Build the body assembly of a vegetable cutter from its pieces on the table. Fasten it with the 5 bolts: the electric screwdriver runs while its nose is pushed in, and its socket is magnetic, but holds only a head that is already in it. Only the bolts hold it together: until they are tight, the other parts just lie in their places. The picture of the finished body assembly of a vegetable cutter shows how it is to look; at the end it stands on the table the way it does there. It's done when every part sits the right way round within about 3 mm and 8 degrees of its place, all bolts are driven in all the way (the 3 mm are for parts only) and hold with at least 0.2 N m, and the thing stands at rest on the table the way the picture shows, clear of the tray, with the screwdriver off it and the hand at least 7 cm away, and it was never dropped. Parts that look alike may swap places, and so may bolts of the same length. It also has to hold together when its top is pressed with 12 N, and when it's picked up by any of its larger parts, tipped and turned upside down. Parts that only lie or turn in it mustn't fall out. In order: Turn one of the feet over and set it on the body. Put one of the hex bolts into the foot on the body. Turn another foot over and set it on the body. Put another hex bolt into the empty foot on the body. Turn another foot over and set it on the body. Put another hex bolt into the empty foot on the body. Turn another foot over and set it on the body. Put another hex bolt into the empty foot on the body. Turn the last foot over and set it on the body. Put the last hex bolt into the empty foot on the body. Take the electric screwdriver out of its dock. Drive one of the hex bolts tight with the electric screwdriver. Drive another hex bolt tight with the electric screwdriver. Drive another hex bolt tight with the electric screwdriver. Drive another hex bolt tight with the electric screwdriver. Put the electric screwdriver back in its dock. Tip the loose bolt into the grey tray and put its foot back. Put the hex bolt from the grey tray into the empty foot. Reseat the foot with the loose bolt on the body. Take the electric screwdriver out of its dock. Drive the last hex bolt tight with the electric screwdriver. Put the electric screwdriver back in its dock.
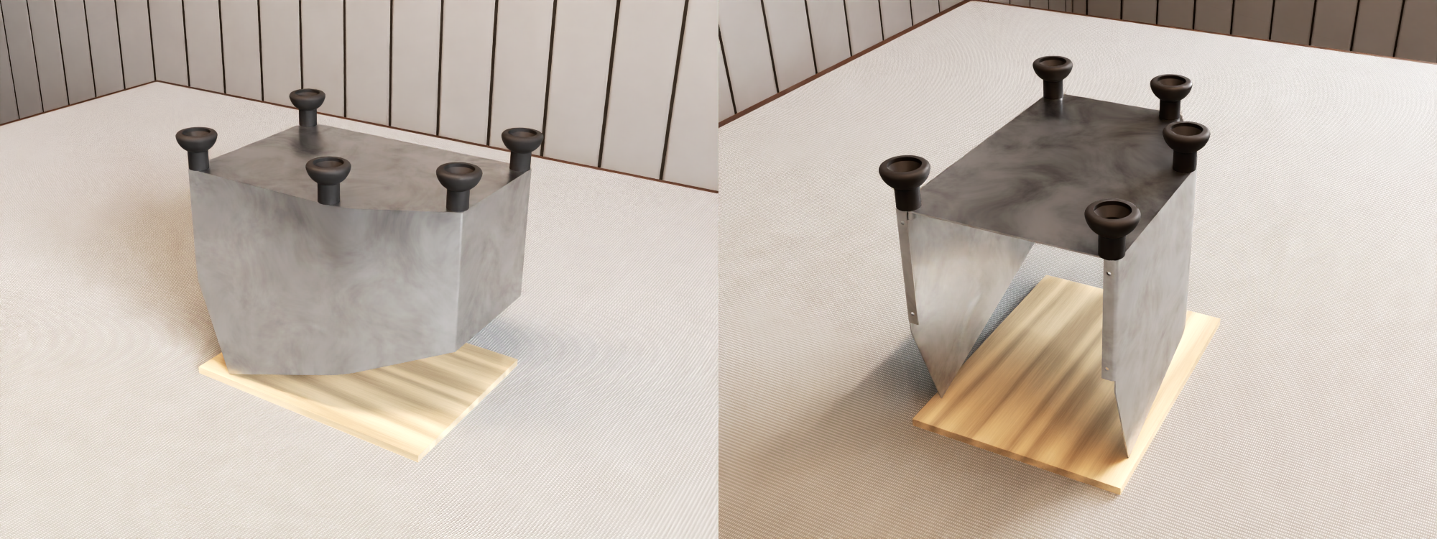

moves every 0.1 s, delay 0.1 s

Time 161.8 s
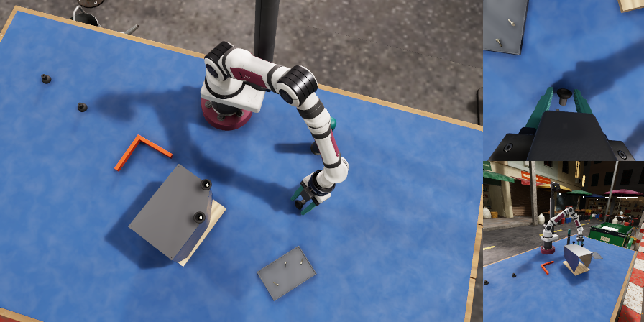C573 R540823317476596484445500583042

R501500501511501485500
R501500500511501485500
R501500500511500485500
R501500501511500484500
R501500501510500484500
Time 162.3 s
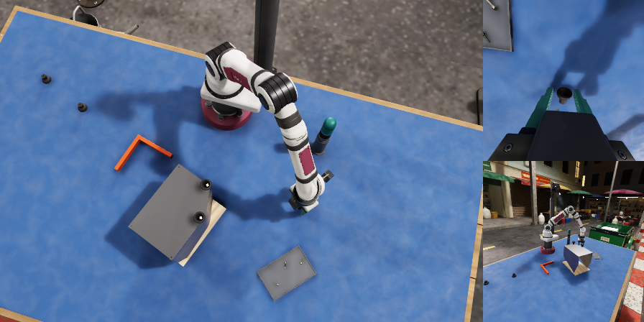C573 R540823317504600503445500584042

R502500501510500485500
R502500501511499484500
R502500501511499484500
R501499500510500484500
R501499501510500485500
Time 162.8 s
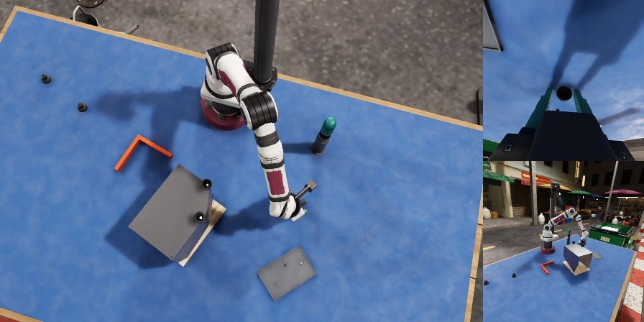C573 R540823317533592522445500584042

R501499501510500485500
R501499501510500485500
R500499500510500485500
R500499500509500487500
R500500500507500490500
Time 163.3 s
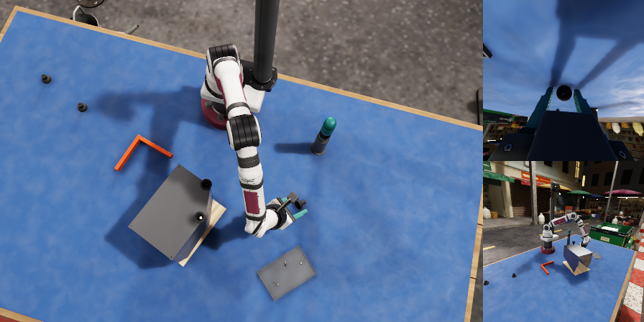C573 R541822317556574537445500583042

R500500500504500493500
R500500500502501496500
hold
R500500500501500500500
R500500500
